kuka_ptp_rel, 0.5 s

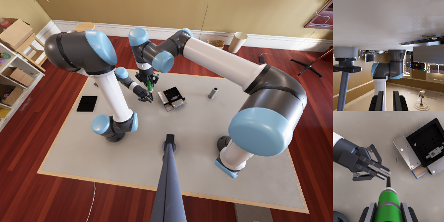R joints 54 19 76 95 91 54, 321 166 296, 1 0 -100, 0 -100 0, 31. L joints -16 22 129 71 47 8, 331 187 87, -50 -86 -14, 87 -50 0, 12. Camera -100 7 842, 42 5 -91, 12 -99 0

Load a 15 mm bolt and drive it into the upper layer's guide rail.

R: PTP_REL {A1 -3.90, A2 -8.94, A3 10.22, A4 1.71, A5 0.28, A6 -3.93}
R: GRIP(0.3)
L: PTP_REL {A1 -0.02, A2 0.17, A3 0.03, A4 0.18, A5 0.01, A6 -0.01}
